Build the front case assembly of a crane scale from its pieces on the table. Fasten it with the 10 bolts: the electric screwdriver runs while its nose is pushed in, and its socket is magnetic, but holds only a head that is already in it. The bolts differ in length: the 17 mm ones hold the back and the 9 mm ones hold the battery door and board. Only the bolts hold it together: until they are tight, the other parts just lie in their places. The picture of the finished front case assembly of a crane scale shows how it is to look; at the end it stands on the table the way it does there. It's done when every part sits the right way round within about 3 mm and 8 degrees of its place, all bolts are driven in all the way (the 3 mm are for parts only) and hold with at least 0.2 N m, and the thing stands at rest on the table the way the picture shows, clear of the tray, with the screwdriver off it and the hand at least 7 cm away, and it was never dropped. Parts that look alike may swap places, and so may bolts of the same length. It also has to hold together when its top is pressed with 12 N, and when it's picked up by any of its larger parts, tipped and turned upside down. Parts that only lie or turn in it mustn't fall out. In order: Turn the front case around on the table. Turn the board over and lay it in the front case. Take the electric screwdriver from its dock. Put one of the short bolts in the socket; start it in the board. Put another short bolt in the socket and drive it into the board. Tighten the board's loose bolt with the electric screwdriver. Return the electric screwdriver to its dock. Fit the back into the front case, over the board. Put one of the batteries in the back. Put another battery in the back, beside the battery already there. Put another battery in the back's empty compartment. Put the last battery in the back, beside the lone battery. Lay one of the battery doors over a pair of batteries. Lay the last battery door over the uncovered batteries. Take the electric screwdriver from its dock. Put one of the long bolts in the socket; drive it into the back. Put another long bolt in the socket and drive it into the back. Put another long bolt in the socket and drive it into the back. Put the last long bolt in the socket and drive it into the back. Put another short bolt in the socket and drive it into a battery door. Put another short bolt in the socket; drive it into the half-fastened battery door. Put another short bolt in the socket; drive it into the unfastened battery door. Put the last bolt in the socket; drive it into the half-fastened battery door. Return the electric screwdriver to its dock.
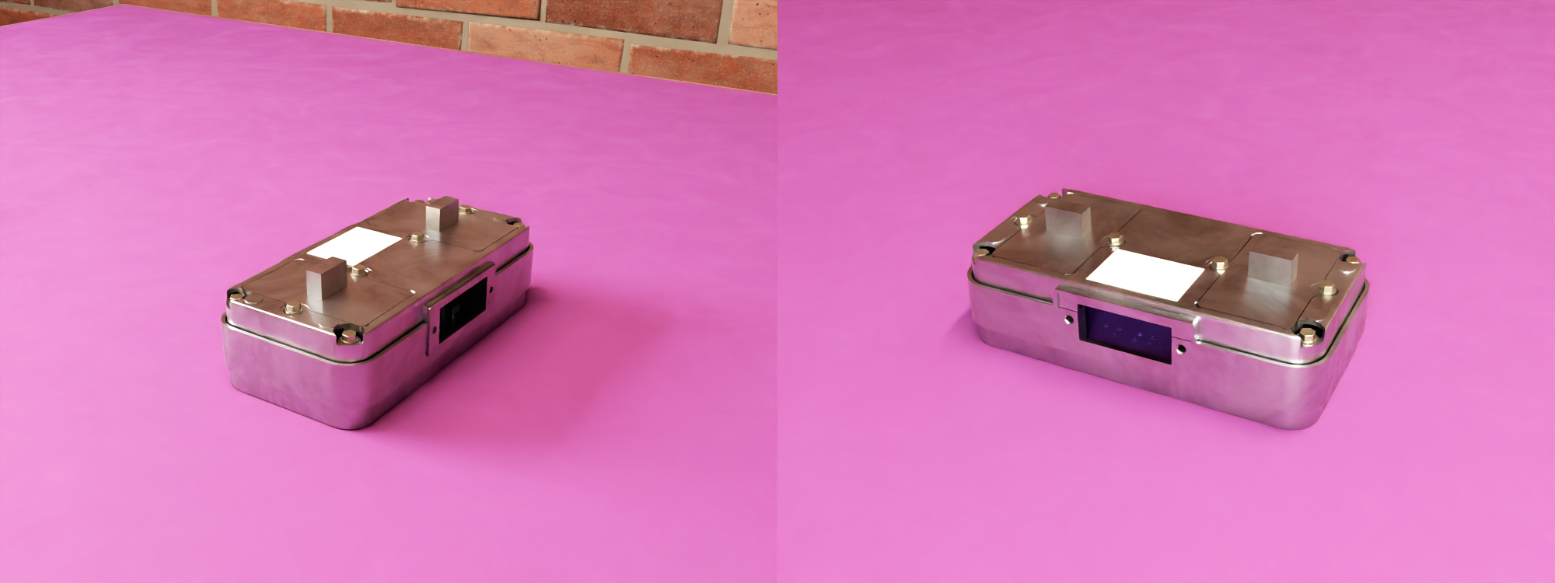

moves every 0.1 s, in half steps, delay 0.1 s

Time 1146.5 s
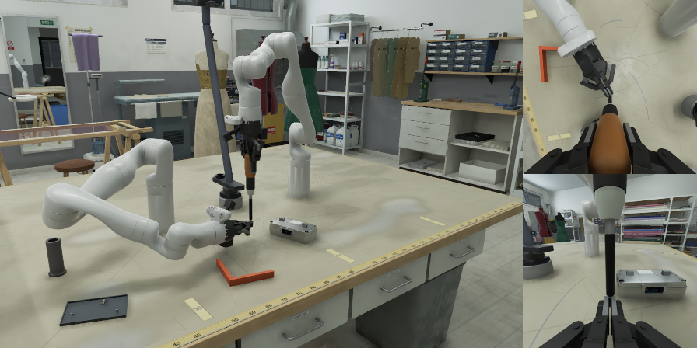C516 R486638578558517580581500441002e365596509 L487589580500600497452502588036e514490653

L500498500500504500500
L500500500500512500500
L500500500500508500500
hold
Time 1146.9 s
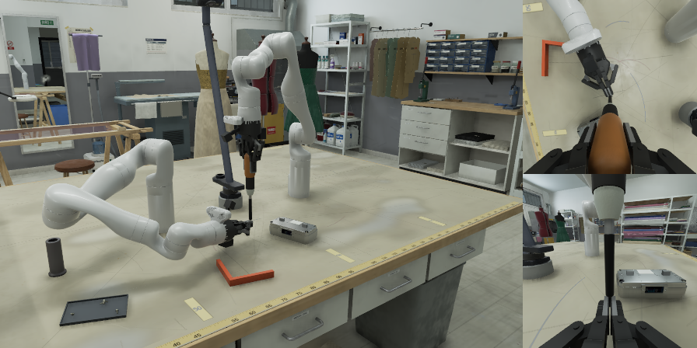C516 R486638578558517580581500441002e365596509 L487589580500600497451502587036e514490653

hold
hold
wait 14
L500498500500510500500
L502498501500526500500
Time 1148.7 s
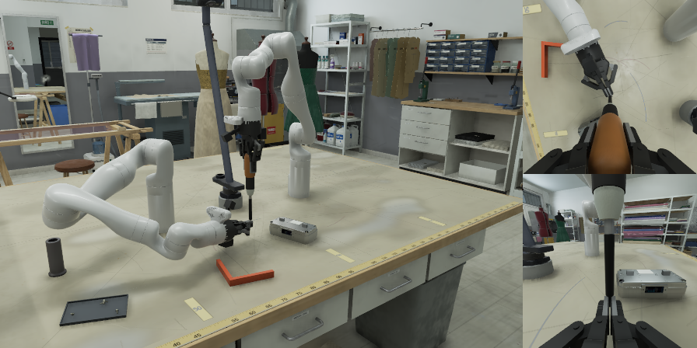C516 R486638578558517580581500441002e365596509 L487589580500600497453502588036e514490653

L502498501500534500500
L503500499500536500500
L501500498500536500500
L500498500500536500500
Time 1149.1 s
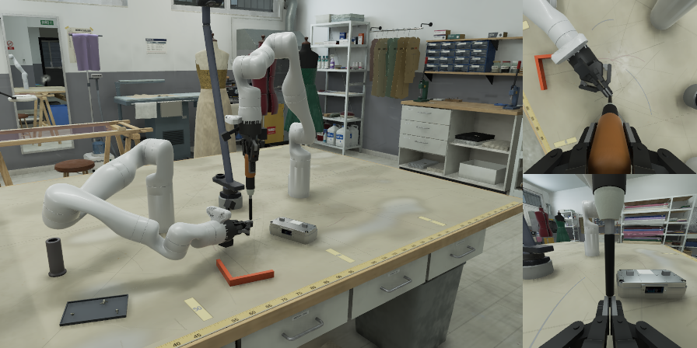C516 R486638578558517580581500441002e365596509 L487589580499600498477502597036e516490652

L500498500500536500500
L500498500500536500500
L500500500500536500500
L500500500500536500500
